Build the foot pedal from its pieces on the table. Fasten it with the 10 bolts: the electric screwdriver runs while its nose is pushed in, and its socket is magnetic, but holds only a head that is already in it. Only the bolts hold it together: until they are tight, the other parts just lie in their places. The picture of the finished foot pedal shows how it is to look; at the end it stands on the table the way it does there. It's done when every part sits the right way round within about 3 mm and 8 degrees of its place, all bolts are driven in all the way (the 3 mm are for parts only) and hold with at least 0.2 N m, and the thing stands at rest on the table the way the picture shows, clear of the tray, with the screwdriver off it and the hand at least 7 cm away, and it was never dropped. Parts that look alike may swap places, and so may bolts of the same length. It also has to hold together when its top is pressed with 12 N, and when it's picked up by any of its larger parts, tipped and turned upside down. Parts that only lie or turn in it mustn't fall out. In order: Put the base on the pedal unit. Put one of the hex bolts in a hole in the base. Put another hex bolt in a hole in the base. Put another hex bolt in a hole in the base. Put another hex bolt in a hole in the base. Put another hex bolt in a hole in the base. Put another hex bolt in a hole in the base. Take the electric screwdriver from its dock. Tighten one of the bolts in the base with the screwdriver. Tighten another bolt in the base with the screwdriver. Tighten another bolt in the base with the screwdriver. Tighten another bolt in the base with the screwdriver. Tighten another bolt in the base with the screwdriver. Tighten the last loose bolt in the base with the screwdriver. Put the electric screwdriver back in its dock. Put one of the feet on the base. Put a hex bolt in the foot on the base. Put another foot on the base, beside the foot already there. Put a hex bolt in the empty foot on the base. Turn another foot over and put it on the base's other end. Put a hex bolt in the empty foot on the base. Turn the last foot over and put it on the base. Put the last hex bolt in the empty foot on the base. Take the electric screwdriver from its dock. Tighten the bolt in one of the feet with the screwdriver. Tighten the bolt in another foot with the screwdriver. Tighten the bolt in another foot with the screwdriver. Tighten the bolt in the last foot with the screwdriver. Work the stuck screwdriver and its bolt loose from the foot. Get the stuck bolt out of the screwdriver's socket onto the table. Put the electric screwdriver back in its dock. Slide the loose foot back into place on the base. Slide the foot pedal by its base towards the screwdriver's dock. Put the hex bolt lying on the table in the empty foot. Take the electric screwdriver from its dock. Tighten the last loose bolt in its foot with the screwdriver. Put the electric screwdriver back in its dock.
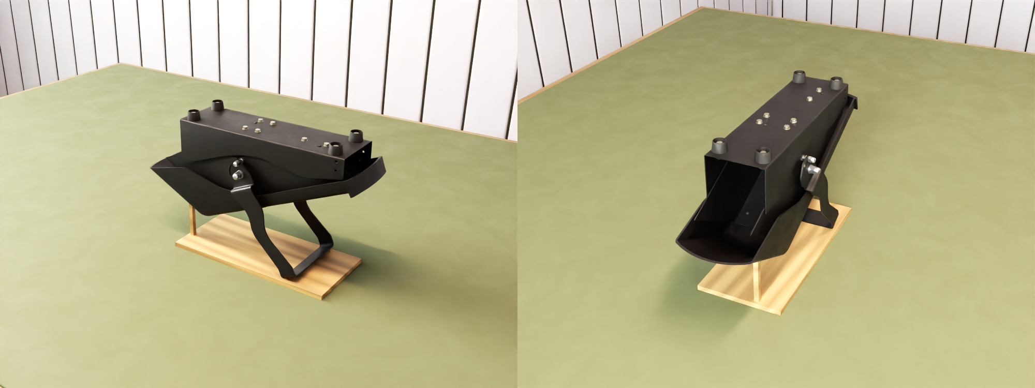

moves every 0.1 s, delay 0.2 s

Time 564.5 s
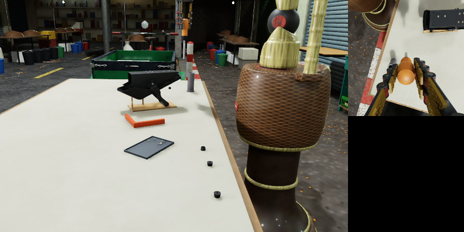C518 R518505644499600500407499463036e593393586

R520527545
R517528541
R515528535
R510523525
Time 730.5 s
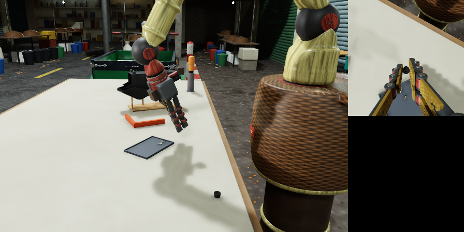C518 R502583487540589523553498416014e535432476

R476501546516498478500
R477500544516498478500
R479502543516498478500
R479503540516498479500
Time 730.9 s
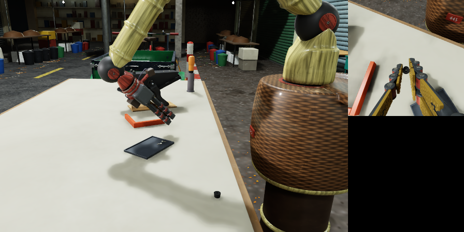C518 R492582506564567539554498416014e517453481

R482505536515499480500
R484506531514499482500
R489506523510499487500
R494506515507498491500
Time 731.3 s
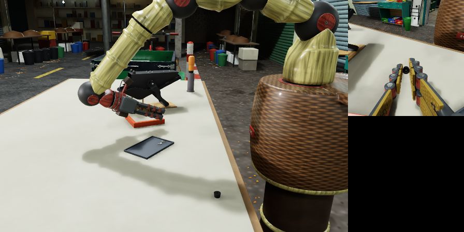C518 R483583520579538549553499415014e506482485

R498502507
hold
hold
R502499501500500500500
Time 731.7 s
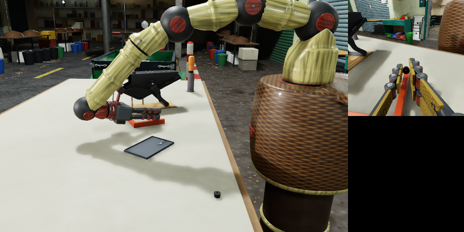C518 R480586526581524553554500416014e503500488

hold
hold
hold
hold
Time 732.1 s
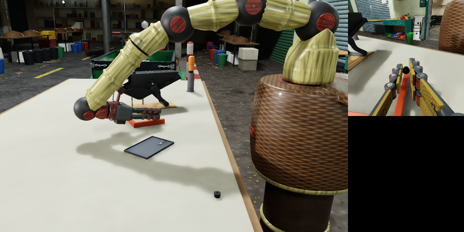C518 R480586526581524553555500416014e503500487

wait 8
R502500502
R504502503
R504504503
R503504502
R502504502
R502503501
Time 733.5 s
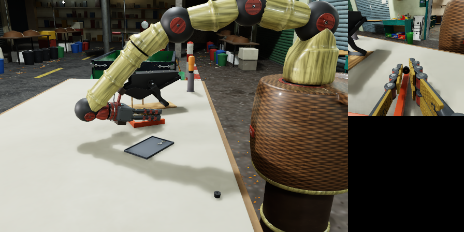C518 R481587526581524553555500416014e503501488

R502501501
R501500501
R501500501
R501501501
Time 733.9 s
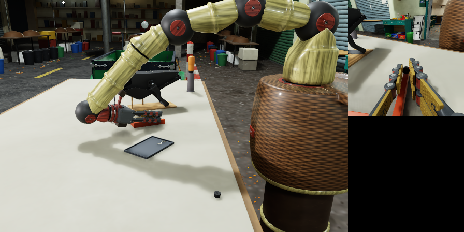C518 R481589526581524553555500416014e503502488

hold
R501500501
R501500501
R502501501
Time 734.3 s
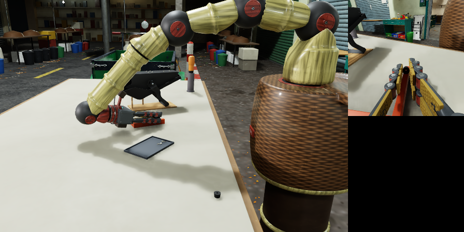C518 R481589526581524553555500416014e503503488

R502498501
hold
hold
hold
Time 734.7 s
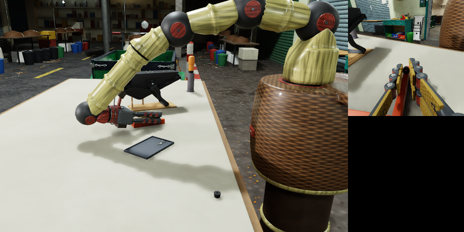C518 R481590526581524553555500416014e503504488

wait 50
R501499500500500500514
R501499500500500500505
hold
hold
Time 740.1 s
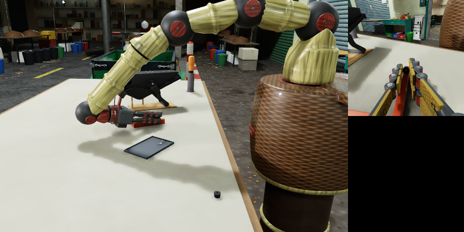C518 R481589526581524553555500416014e503503488

R501498501
hold
hold
hold
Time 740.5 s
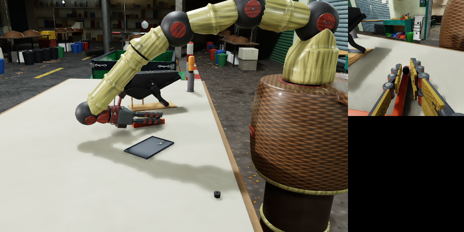C518 R481590526581524553555500416020e503503488

R502499501500500500516
hold
hold
hold
hold
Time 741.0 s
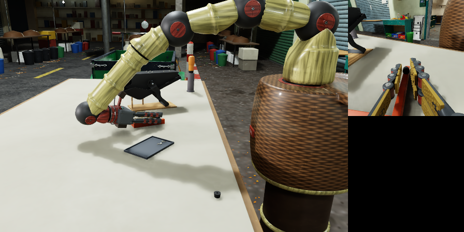C518 R481590526581524553555500416020e503503488

hold
hold
hold
R501497501498500503500
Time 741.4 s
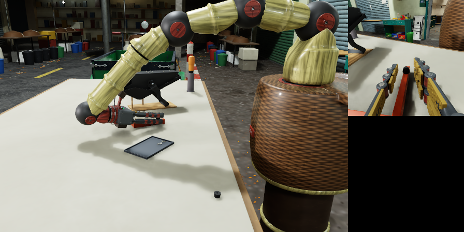C518 R481590527581524553555500416035e503503488

R502495501495500507500
R502492501491500513500
R503491502488500518500
R503490502486501522500
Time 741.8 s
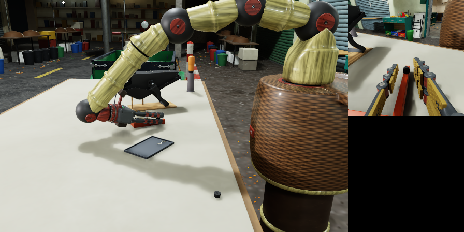C518 R481589527580529552555500416036e504499488

R503491502484501523500
R502492501483501524500
R502493502483500524500
R503493503484500524500
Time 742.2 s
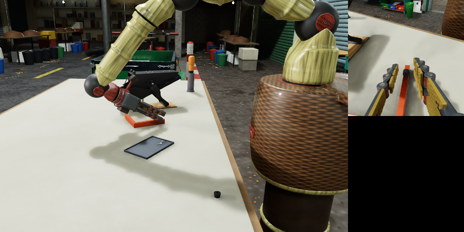C518 R482587527569557545555500416036e509472492

R503494503484500523500
R503495503484501523492
R503496503483501523500
R504497502483500523500
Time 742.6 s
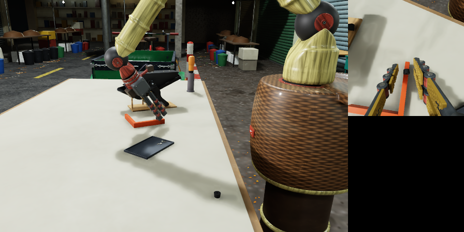C518 R483586528545584529556499417036e521448498

R504498502483500524500
R504499502484500524500
R504499502484500523500
R504500502486500521500
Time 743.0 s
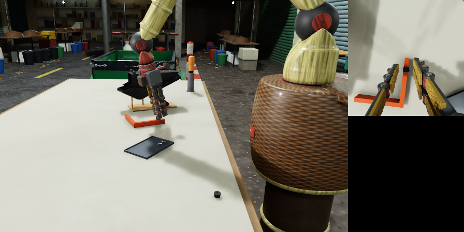C518 R484586528515598508556498417030e535432506

R503499503488500517500e523501518
R502499502492500512500
hold
hold
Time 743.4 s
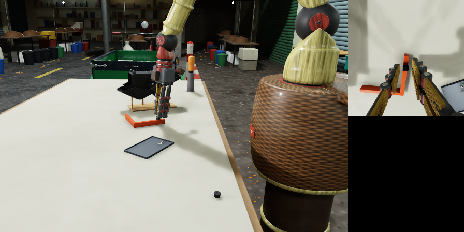C518 R485586529486599490556499417028e546427514

hold
hold
R501499500
hold
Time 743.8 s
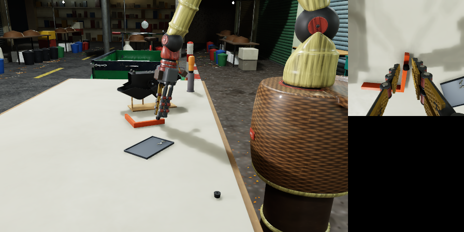C518 R485586529482597486556499417028e549428515

hold
hold
hold
hold
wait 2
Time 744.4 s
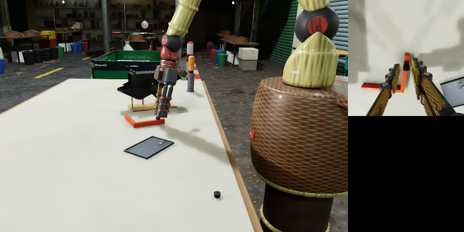C518 R485586529482597486556499417028e549428515

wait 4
R501498499500500501503
R500500499
R500501498
R499503498
R500504499500500500503
R501504500500500500496
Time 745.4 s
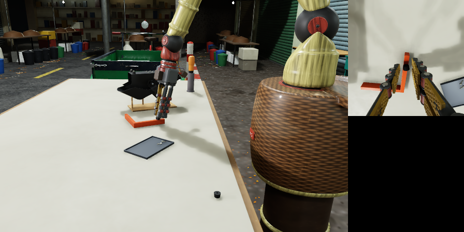C518 R485587529481597486556499417028e549428515

R501503500
R501501500
R501500500500500500482
hold
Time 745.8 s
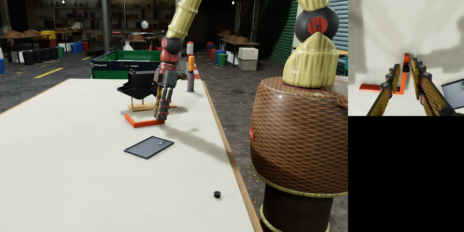C518 R484589529481597486556499417026e548430515

hold
hold
hold
hold
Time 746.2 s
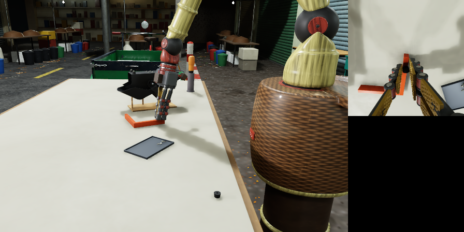C518 R485589528481597486556499417016e547430516

hold
R500496501501500499500
R500494500503499496500
R499491499506499492500
